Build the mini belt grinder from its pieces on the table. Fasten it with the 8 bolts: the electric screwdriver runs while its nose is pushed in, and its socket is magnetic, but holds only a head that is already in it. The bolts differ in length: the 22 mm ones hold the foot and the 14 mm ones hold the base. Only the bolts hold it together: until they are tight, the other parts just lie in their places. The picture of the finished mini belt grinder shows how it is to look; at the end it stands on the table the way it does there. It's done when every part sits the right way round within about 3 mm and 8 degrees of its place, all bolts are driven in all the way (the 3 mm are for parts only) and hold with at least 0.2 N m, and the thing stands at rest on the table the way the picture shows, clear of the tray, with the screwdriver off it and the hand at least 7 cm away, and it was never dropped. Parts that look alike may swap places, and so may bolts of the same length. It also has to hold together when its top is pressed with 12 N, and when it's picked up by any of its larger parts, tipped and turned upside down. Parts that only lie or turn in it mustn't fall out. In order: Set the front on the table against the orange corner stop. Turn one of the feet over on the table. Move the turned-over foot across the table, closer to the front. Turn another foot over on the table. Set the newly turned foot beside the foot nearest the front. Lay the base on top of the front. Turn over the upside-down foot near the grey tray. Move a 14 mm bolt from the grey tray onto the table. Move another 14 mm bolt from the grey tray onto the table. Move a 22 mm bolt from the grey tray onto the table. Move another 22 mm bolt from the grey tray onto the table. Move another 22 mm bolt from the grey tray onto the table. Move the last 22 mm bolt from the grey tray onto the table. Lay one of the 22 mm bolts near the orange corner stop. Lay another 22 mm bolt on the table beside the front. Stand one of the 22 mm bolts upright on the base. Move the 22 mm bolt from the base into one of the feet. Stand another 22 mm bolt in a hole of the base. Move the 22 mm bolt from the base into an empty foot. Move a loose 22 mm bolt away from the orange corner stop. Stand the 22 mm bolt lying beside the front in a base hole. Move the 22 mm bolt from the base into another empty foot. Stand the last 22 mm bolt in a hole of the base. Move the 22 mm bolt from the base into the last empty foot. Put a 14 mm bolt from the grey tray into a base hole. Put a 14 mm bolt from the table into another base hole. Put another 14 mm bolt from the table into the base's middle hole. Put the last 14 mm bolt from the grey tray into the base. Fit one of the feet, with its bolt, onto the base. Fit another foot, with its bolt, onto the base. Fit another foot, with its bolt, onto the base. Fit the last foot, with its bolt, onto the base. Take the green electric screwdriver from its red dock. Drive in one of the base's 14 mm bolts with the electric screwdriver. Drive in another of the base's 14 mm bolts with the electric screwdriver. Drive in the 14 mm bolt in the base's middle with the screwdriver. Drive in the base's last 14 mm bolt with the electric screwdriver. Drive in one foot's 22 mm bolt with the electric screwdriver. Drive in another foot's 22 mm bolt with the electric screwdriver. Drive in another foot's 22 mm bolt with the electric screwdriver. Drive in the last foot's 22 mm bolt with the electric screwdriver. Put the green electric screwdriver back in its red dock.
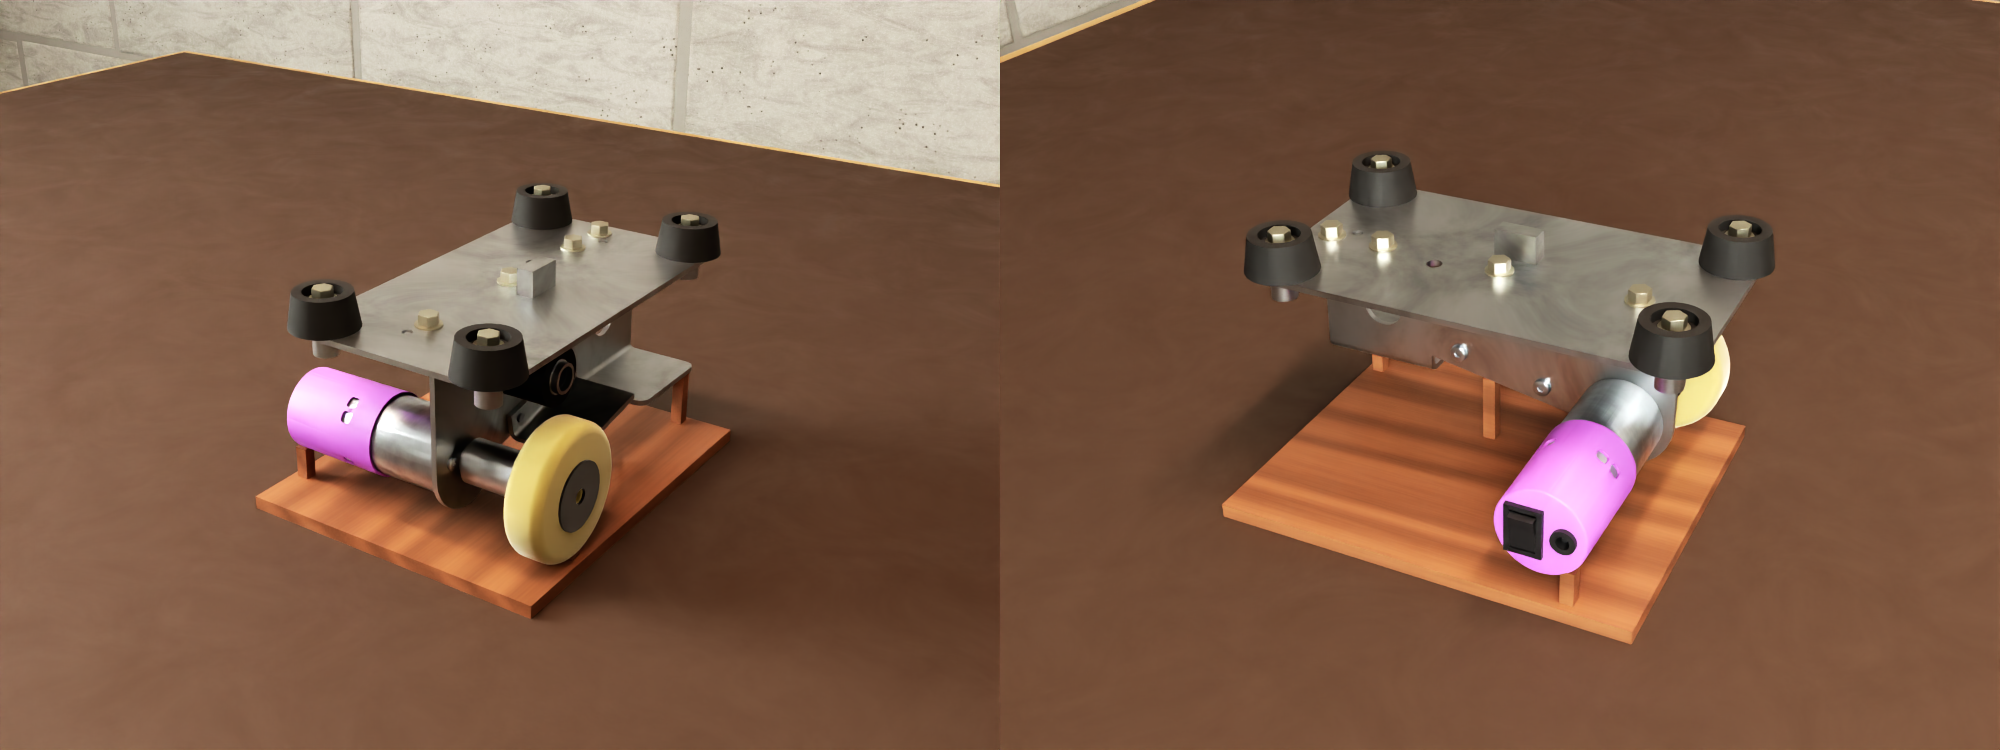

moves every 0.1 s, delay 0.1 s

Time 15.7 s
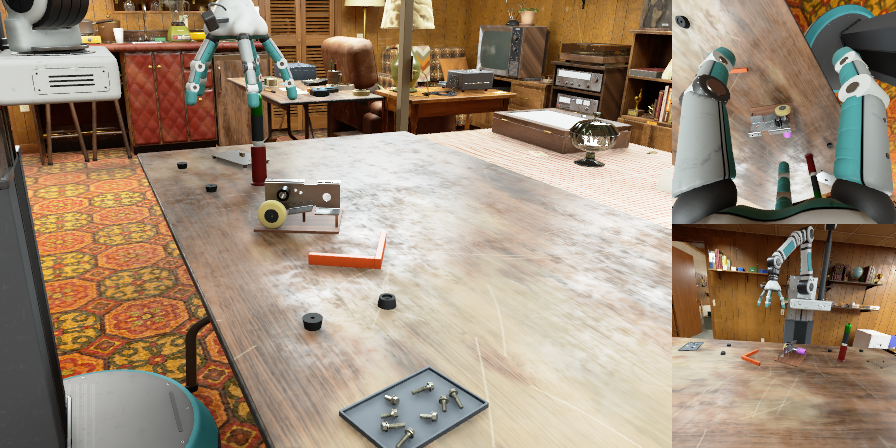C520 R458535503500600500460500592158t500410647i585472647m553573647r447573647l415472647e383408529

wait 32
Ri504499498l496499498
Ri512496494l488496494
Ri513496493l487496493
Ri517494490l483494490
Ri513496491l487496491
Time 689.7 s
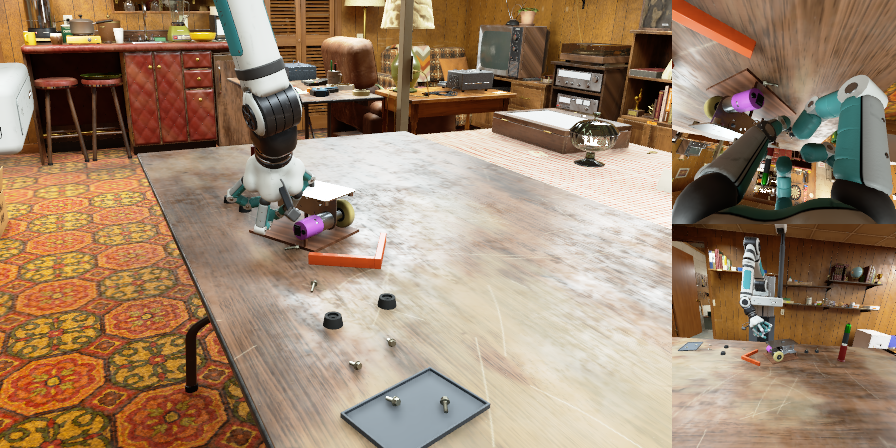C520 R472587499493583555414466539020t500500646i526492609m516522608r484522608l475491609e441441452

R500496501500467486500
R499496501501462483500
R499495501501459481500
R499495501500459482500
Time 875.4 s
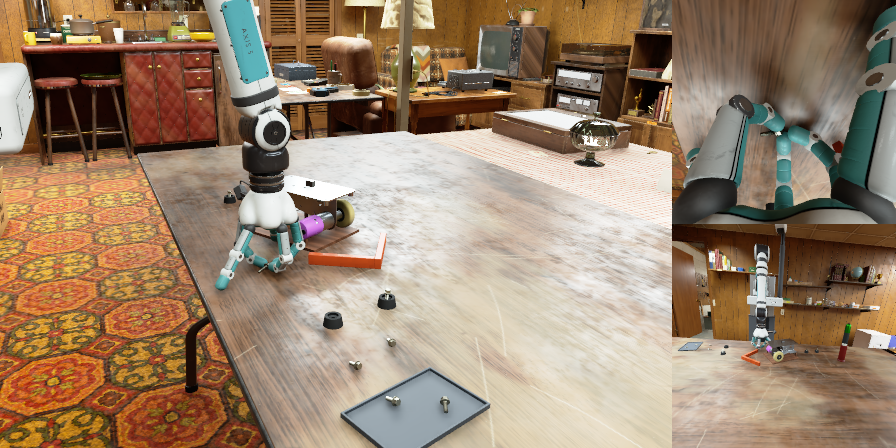C520 R470611490500600500596500471008t500488633i613463629m507510632r492510633l387464629e440452471

Rm496496500
Rm496495501
Rt500504499i499500501m499500499r502497499l501500500
Rt500505498i494502505m500501498r503497498l503501503
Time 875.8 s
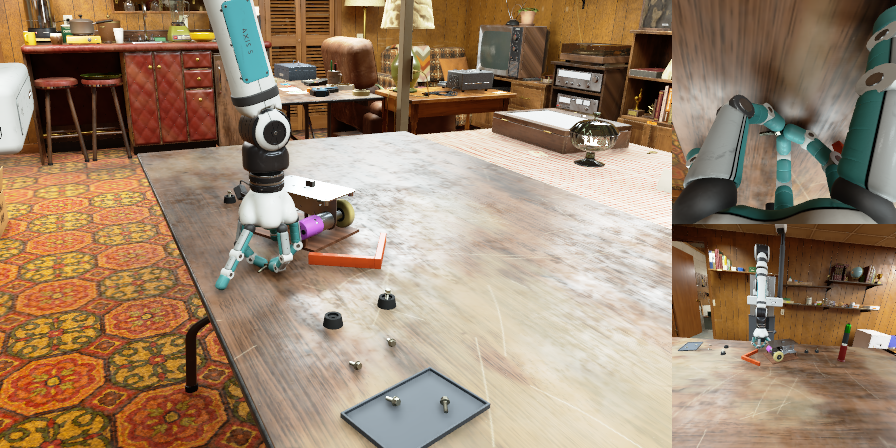C520 R470611490500600500596500471006t500487633i613463629m504505633r492511633l387464629e440452471

Rl505501504
Ri494502505l506502505
Rt500502499i494502505r502497499
Rl506502505
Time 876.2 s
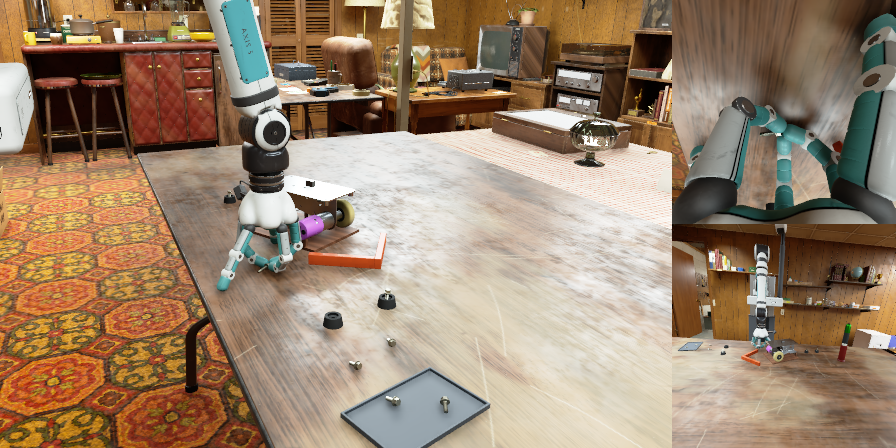C520 R470611490500600500596500471004t500490632i608465633m505505631r493511633l392465633e440452471

Ri494502505l506502505
R500500499r502496498
Rl503501502
R500499499i496501503
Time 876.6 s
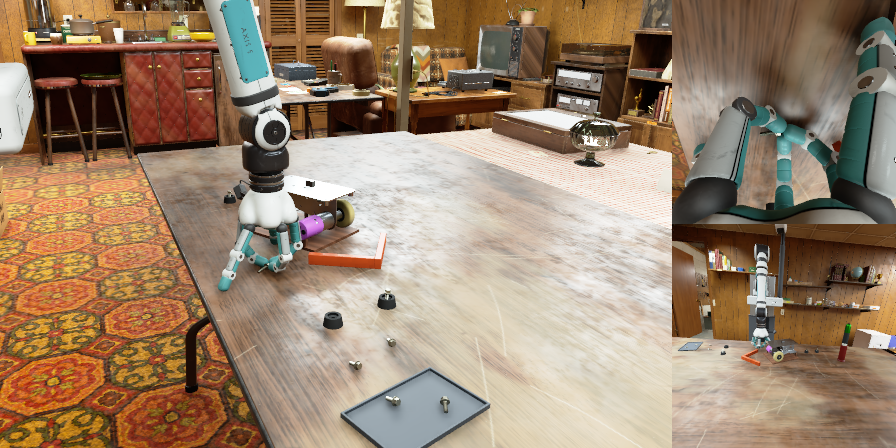C520 R470611490500600500596500471004t500491632i607465635m505505631r493511633l394466635e440452470

R500497499
R500496499l504501503
Ri497501502l505501503
Rt500501499
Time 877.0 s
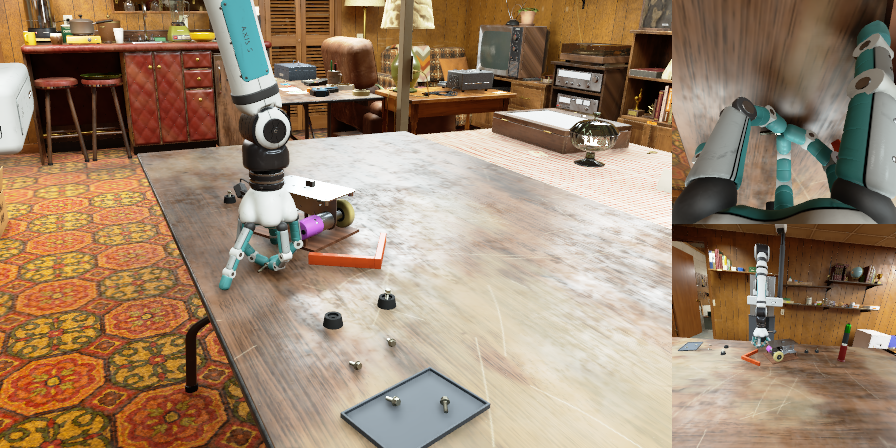C520 R470610490500600500596500471004t500491632i605466636m505505631r493510633l396466636e440452470

Ri498501501r503497497l503501502
Ri497501502
Ri497501502
Rr502497498
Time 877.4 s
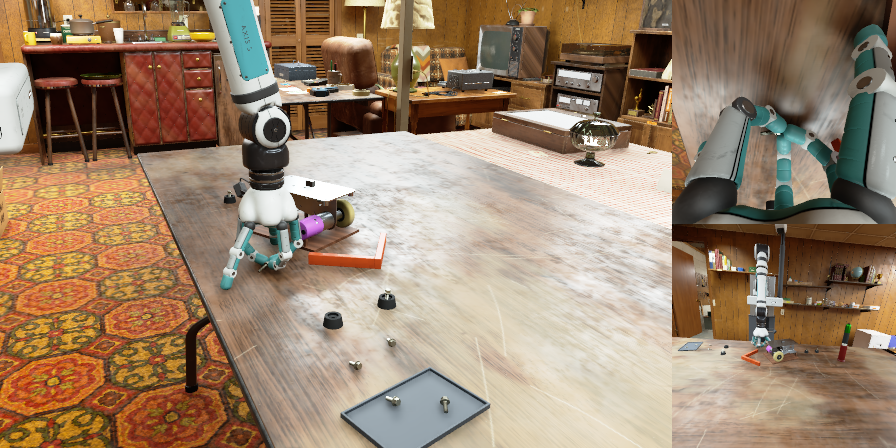C520 R470610490500600500596500471003t500491632i602467638m505505631r493510633l399467638e440451470

hold
R500501498t500501499
R500503498
R499499499
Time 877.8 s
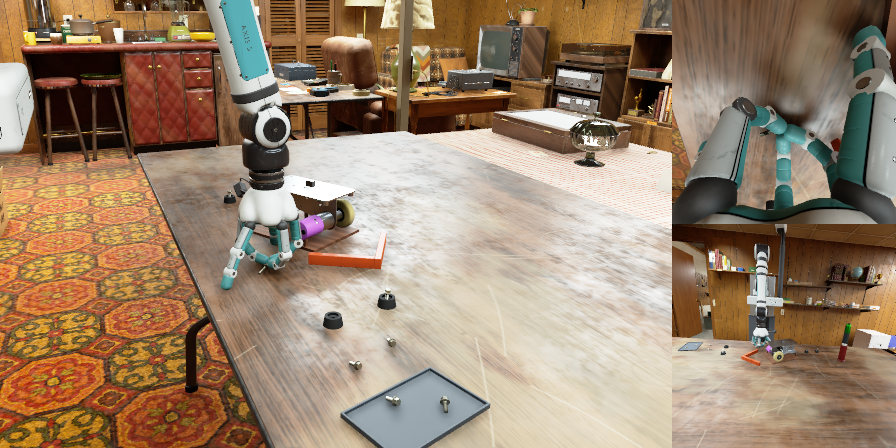C520 R470610490500600500596500471002t500491631i602467638m505505631r493509633l399467639e440451470

R499498499
hold
hold
hold
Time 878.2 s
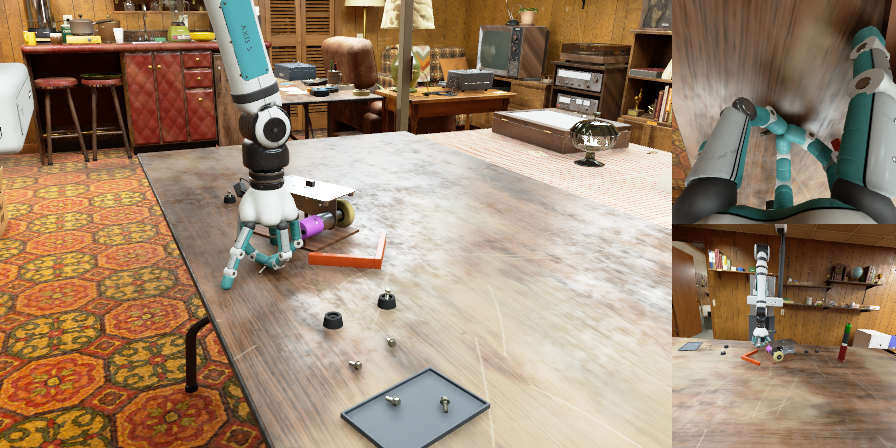C520 R470609490500600500596500471002t500491631i601467638m505505631r493509633l399467639e440451470

hold
R500496499i499500500r501499499l500501500
R500489498t500496501i504499497m501505501r499502499l496499497
R502485494t500492502i510497492m504508502r497505500l489497492
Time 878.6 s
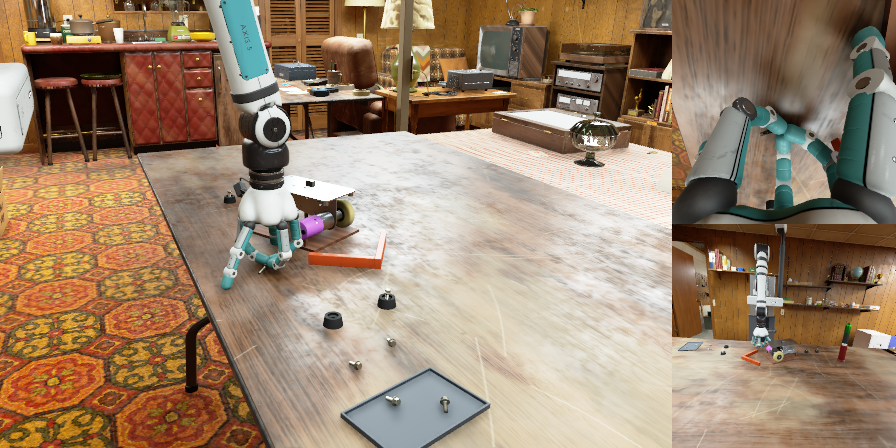C520 R470609490500600500596500471002t500491631i600467639m505505631r493509633l400467639e440451470

R505484487t500491501i512496491m505509502r497505500l489496491
R507485481i508498494m504506501l492497493
R509487478i504499497
R509489480i501500499
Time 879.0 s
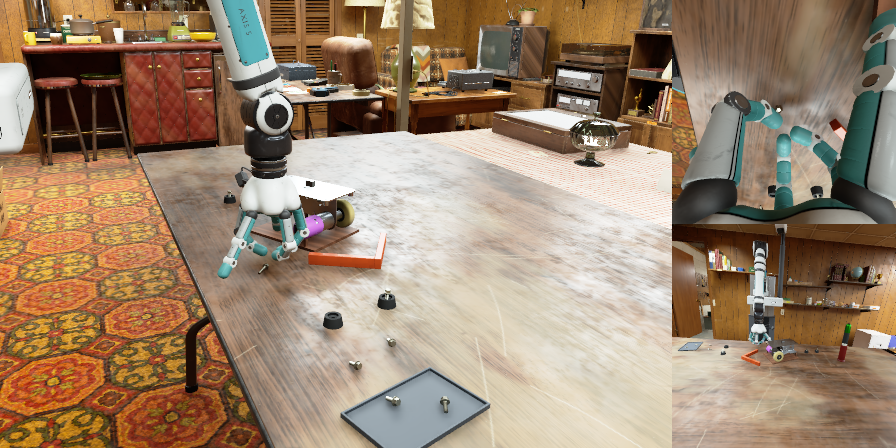C520 R472603485500600500596500471018t500483632i612464630m510513633r490513632l390464632e439446466

R506491484
R503493490
R501496495i502499498
hold
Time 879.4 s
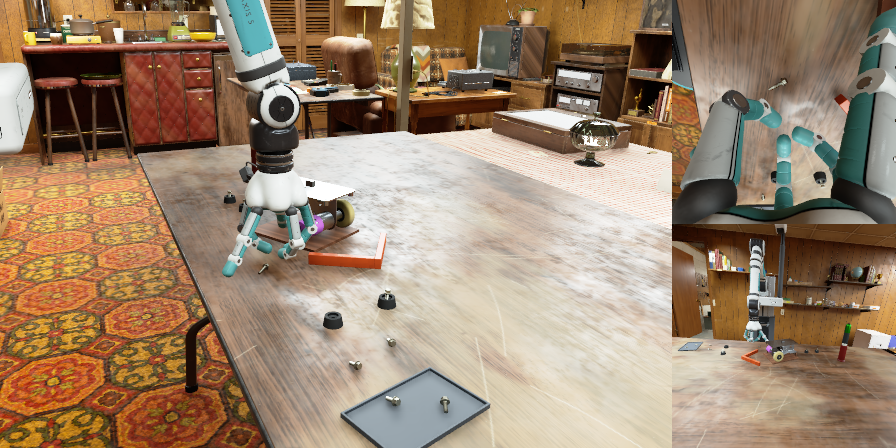C520 R475599479500600500596500471020t500482632i611464631m511514633r490514633l390464632e439443461

Ri502499498
hold
hold
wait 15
R498501502500498500500
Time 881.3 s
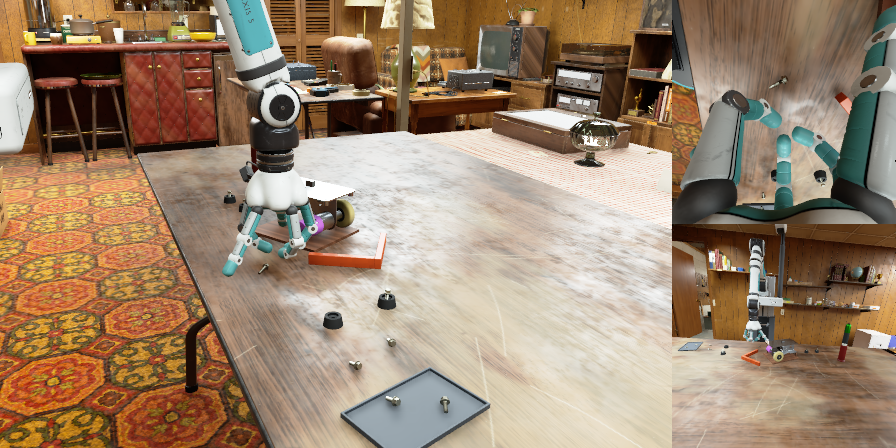C520 R475599479500600500596500471020t500482632i613463629m511514633r490514633l390464632e439443460

R496505507500496500500
R492509512500494500500
R489511514500491500500
R488512515501490500500
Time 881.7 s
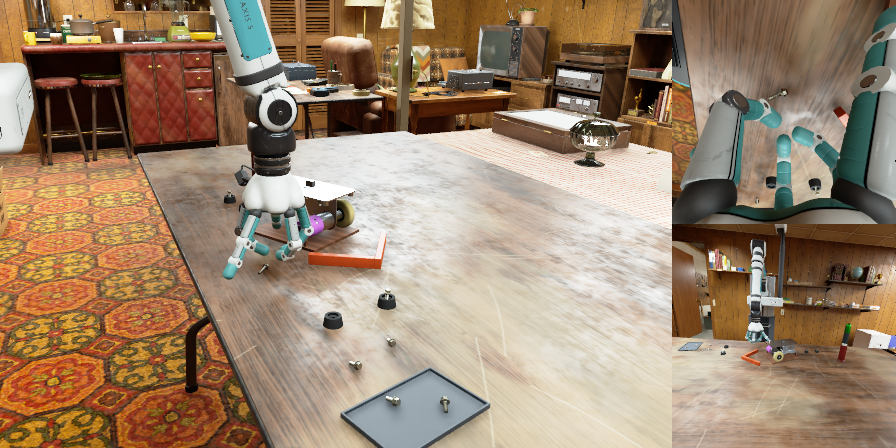C520 R473602482500600499598500478020t500482632i613463629m511514633r490514633l390464632e439444463

R489513516501490499500
R492513512500493499500
R496513506500496500500
R499510501
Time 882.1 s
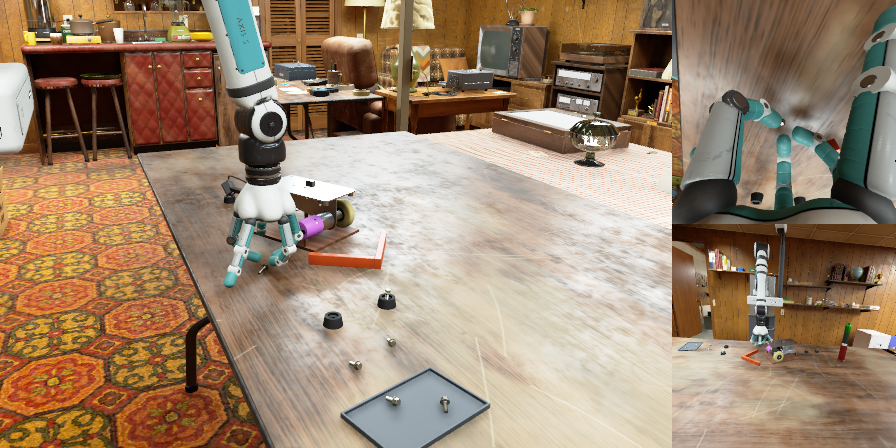C520 R469608488500600499600500490020t500482632i613463629m511514633r490514633l390464632e439449469

R499506499
R499502499
hold
hold
hold
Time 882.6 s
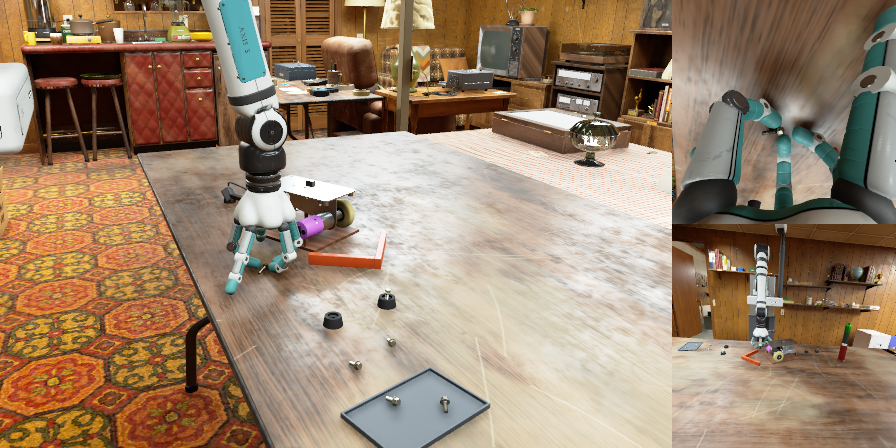C520 R469610489500600500600500491020t500482632i613463629m511514633r490514633l390464632e440452470

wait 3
R500500499
hold
R499500499
R499500499
Rt500502500m499498500r501498500
Rt500505500m497496500r503496500
hold
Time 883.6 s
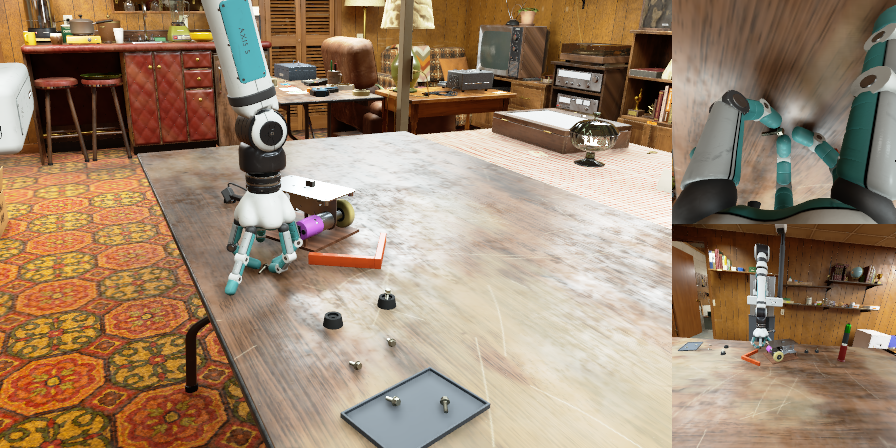C520 R469611489500600500600500491019t500482632i613463629m510514632r490514633l390464632e440452470

Rt500505500m497496500r503496500
Rt500505500m497496500r503496500
Rt500499500m497496500r500501500
Rm497496500r500501500
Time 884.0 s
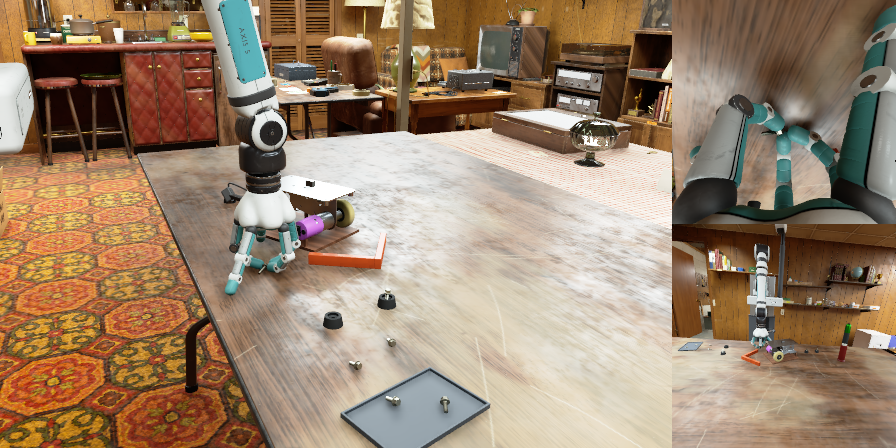C520 R469611489500600500600500491008t500488633i613463629m507509633r492510633l390464632e440452470

Rm496495501
Rt500501500
Rt500503498i499501501m499500498r502498498l498499498
Ri496501504m500501498l501500500
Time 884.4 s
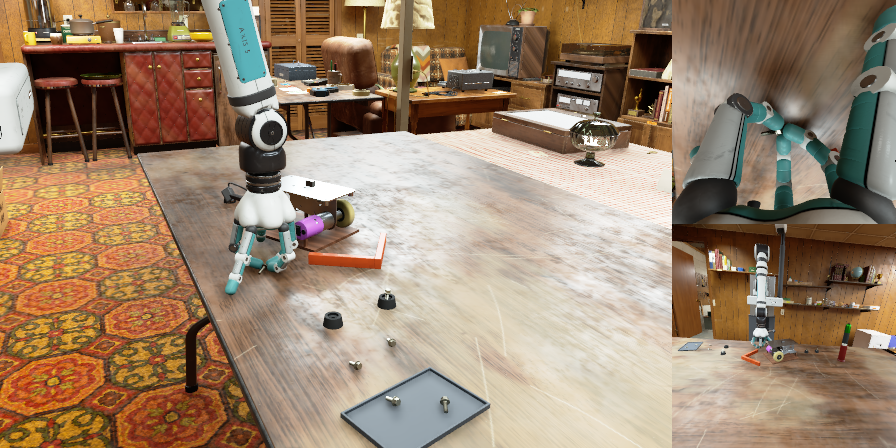C520 R469611489500600500600500491006t500486633i613463629m504504633r492511633l390464632e440452470

Rt500503499i495502505m500501498r503497498l502501502
R500498499i494502505l502501502
R500496499l502501502
R500496499
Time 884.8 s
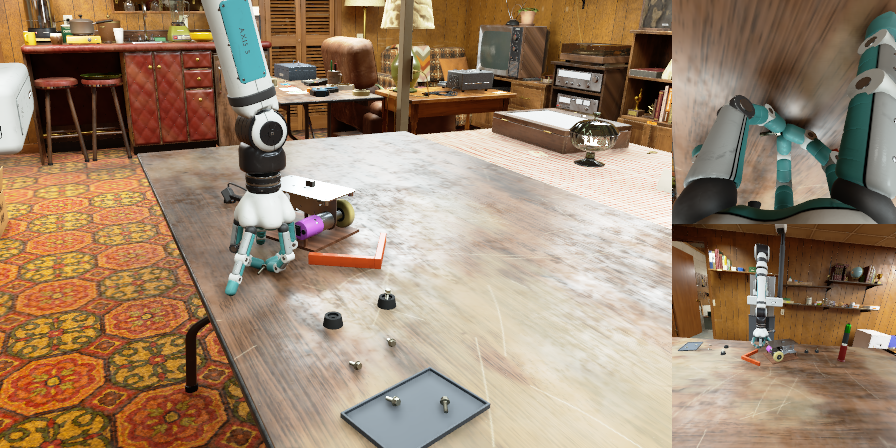C520 R469611489500600500600500491004t500489632i608465633m505504631r493510632l392465634e440452470

R499497499
Rl501500501
hold
hold
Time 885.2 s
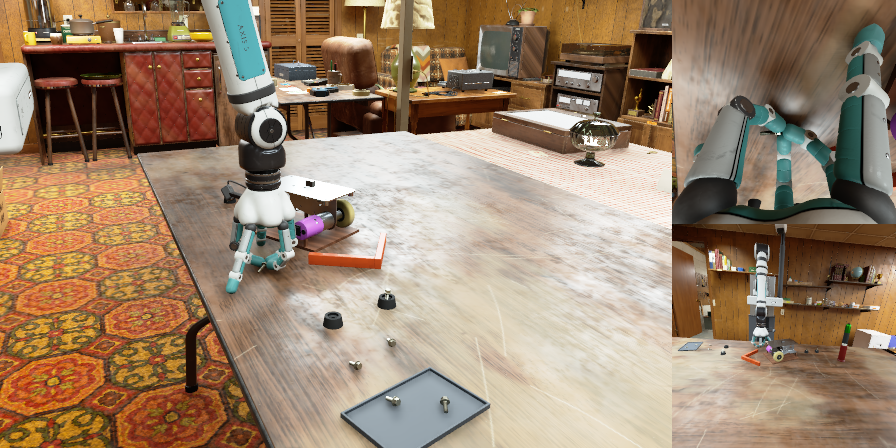C520 R469610489500600500600500491004t500489632i603467638m505504631r493510633l394466636e440451470

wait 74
R500499499
R500496499
R500491498
R500487498500497500500
R500485499500492500500
R500485500500485500500
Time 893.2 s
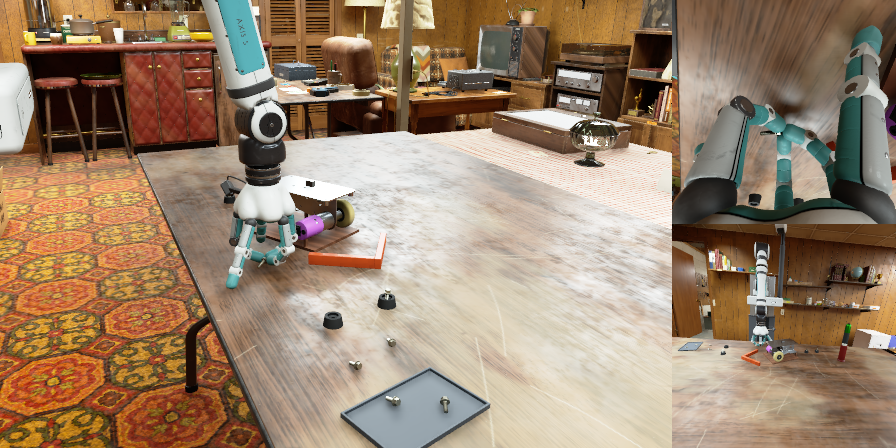C520 R469607489500600500600500493004t500489632i602467639m505504631r493510633l394466636e438448469

R500486499500479500500
R500489499500475500500
R500492499500474500500
R500494499500474500500
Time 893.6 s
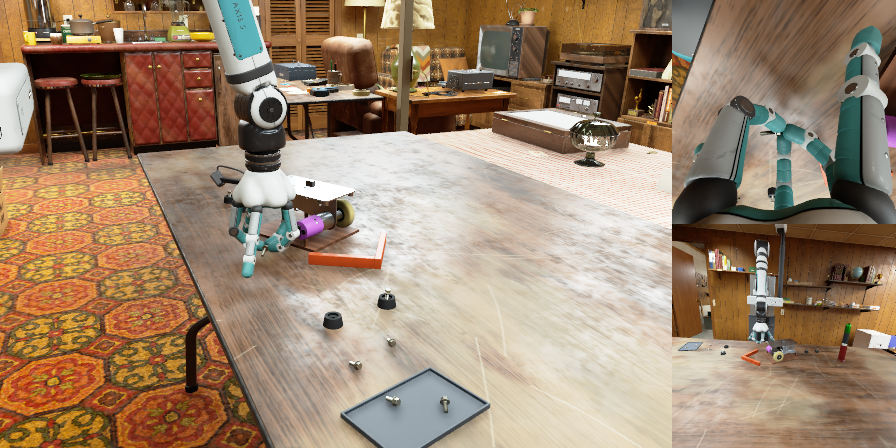C520 R469601489500600500598500521004t500489632i602467639m505504631r493510633l394466636e436444468

R500494499500474500500
R500493499500473500500
R499492499500473500500
R499492498500474500500
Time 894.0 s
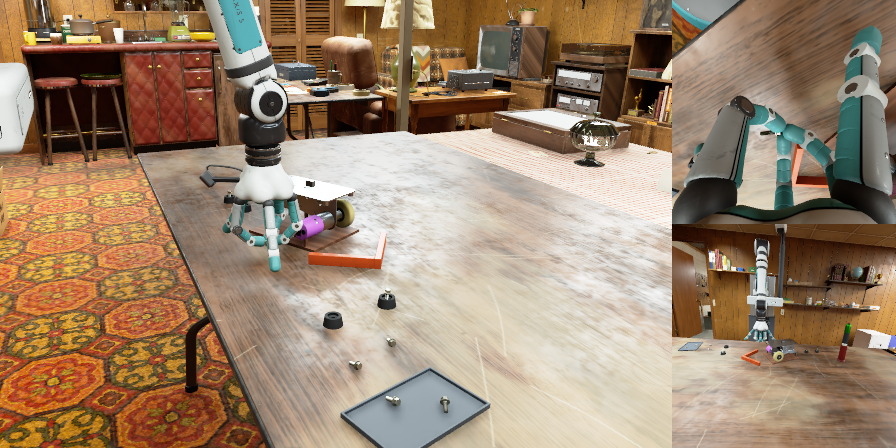C520 R469599489500600500582500557004t500489632i602467639m505504631r493510633l394466636e435442467

R499494498500474500500
R499497499500473500500
R499499499500473500500
R499499499500473500500
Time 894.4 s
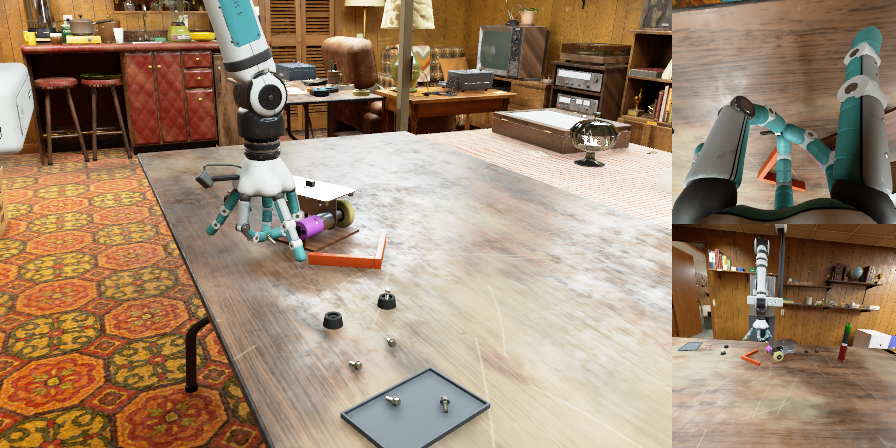C520 R469596489500600500553500585004t500489632i602467639m505504631r493510633l394466636e434441466

R499499499500474500500
R498499501500474500500
R497500502500473500500
R494500505500473500500
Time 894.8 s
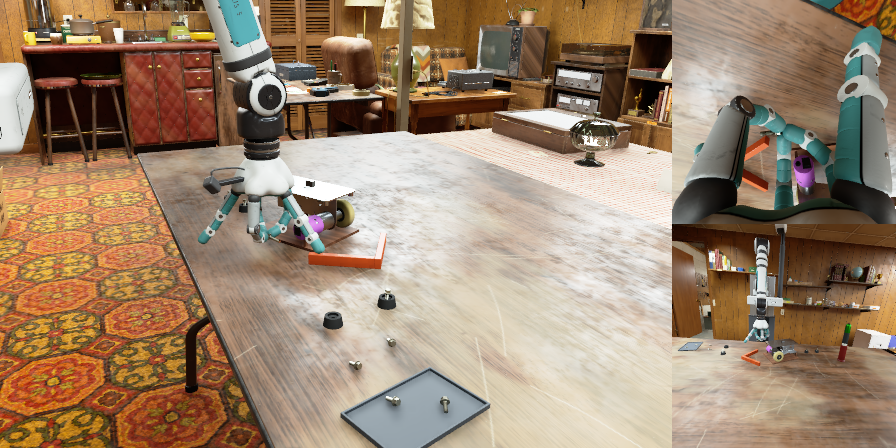C520 R468596489500600500516500599004t500489632i602467639m505504631r493510633l394466636e434440466

R490500509500474500500
R487499511500474500500
R487499511500473500500
R488497511500473500500
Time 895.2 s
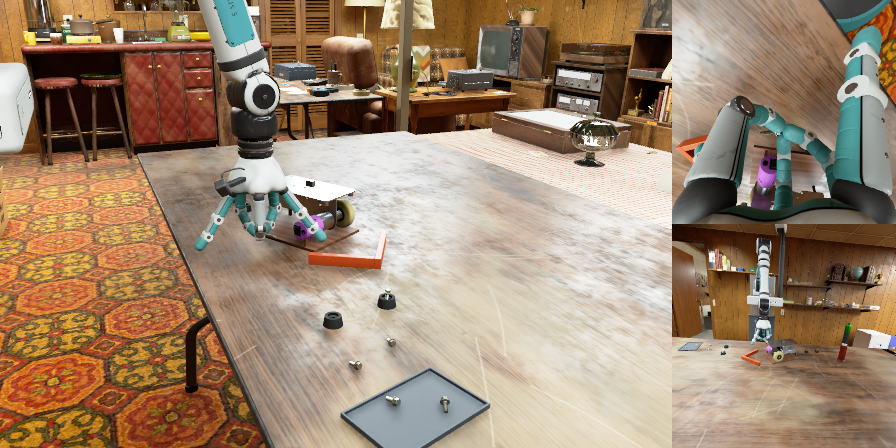C520 R465597493500600500476500597004t500489632i602467639m505504631r493510633l394466636e432440469

R489494510501474500500
R490491510501474500500
R490489510500473500500
R490487511500473501500
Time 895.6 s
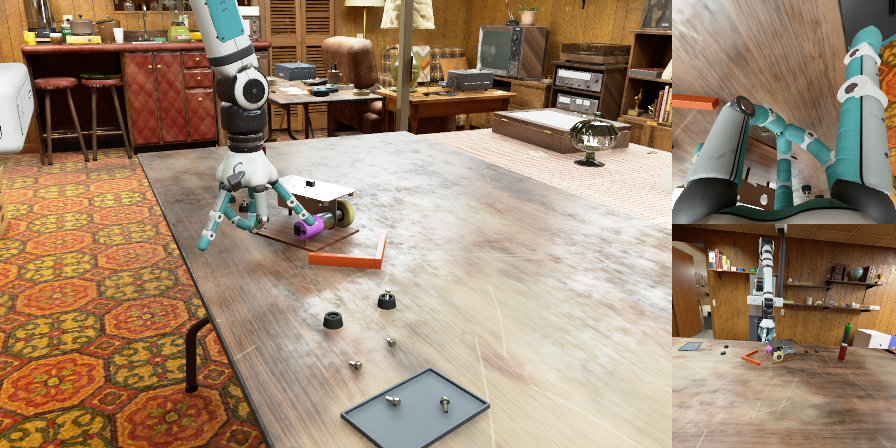C520 R461595497500600500444500583004t500489632i602467639m505504631r493510633l394466636e428439472

R490486511500474501500
R491486512500474500500
R491487512500473500500
R491487512501473500500
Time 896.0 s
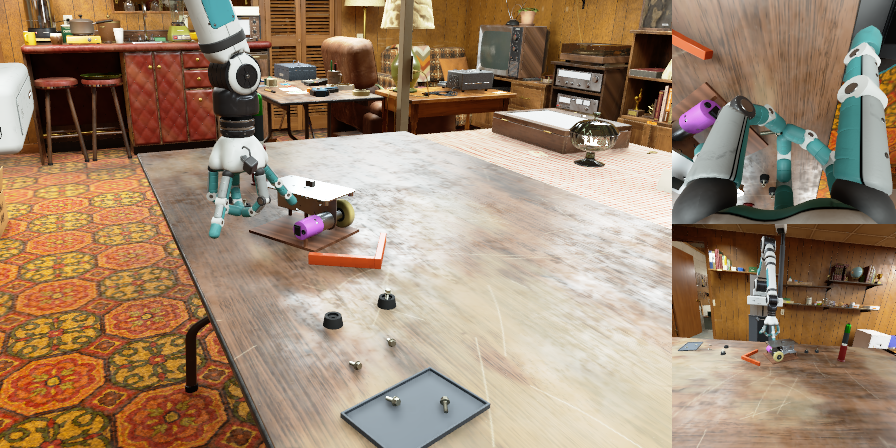C520 R456589503500600499414500550004t500489632i602467639m505504631r493510633l394466636e423435473

R492488511500474500500
R493489511499474501500
R494489512498474501500
R495489512494475502500
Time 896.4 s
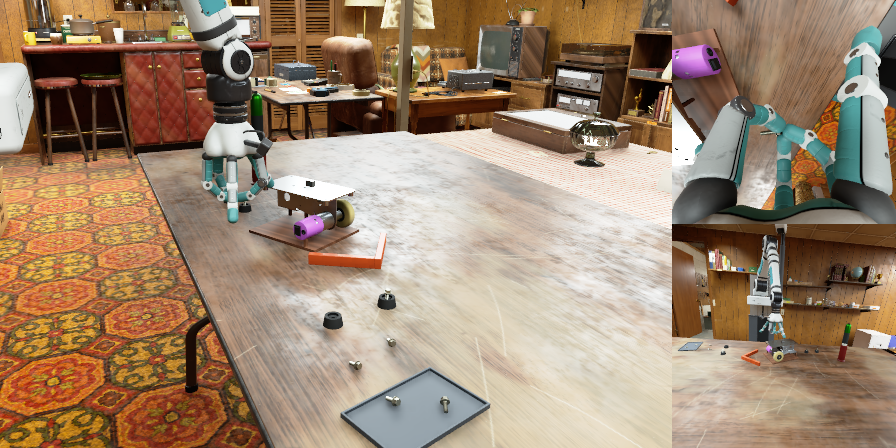C520 R453585507500600499402500518004t500489632i602467639m505504631r493510633l394466636e419432474

R496490511490477503500
R496491512487478503500
R497492512486478502500
R497492512486477500500
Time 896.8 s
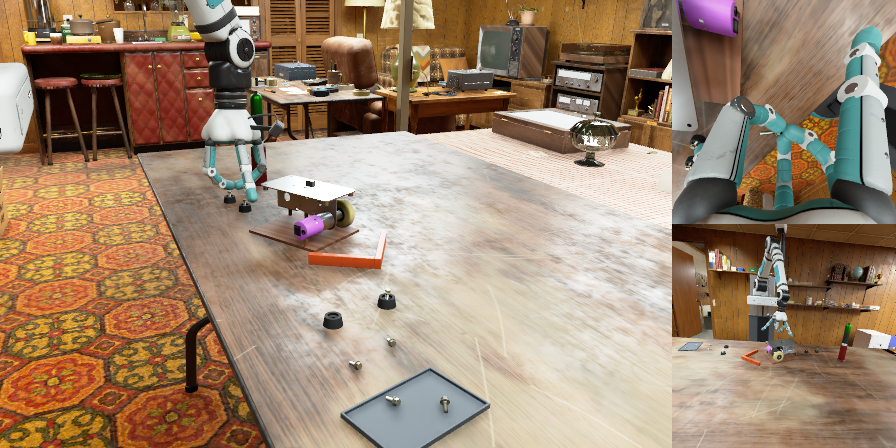C520 R451581513498599488402496481004t500489632i602467639m505504631r493510633l394466636e415434478

R498493511486477499500
R498493512486478498500
R498494511487478497500
R499494512487477496500
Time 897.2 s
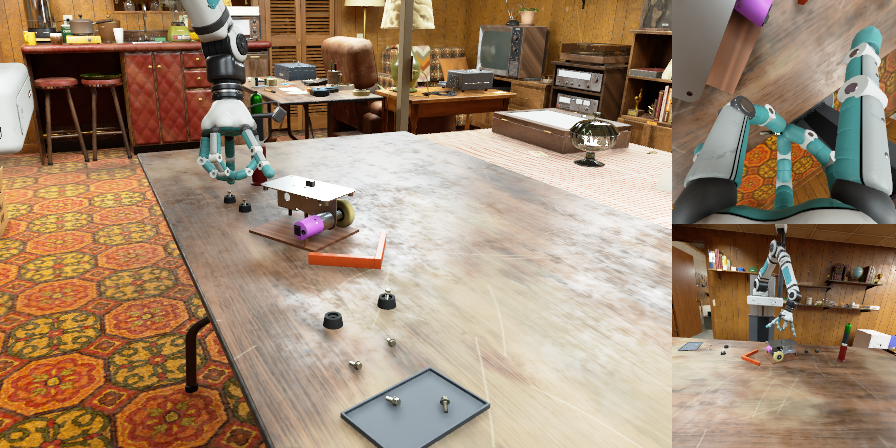C520 R450578518508594466416488448004t500489632i602467639m505504631r493510633l394466636e411438486

R500494512487477495500
R500496511487478493500
R499496511488478492500
R500496511489477491500
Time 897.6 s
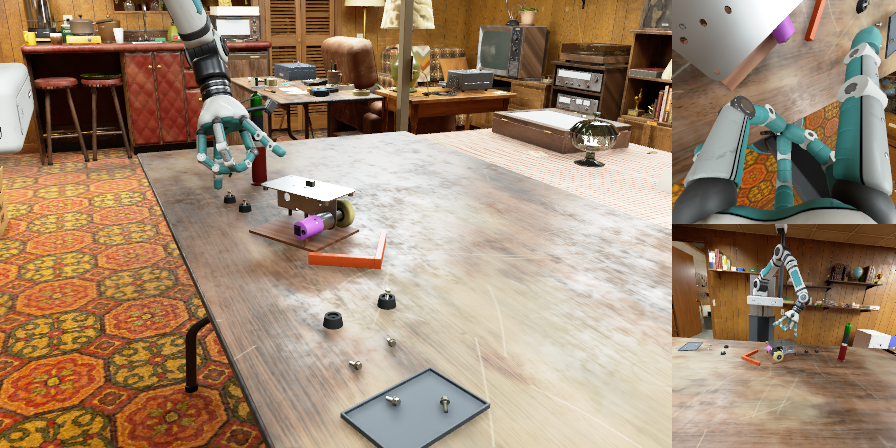C520 R451575523528584454436481426004t500489632i602467639m505504631r493510633l394466636e405443494

R501496512490477490500
R501497511491477490500
R501497510492477489500
R502496510493477488500t500501499
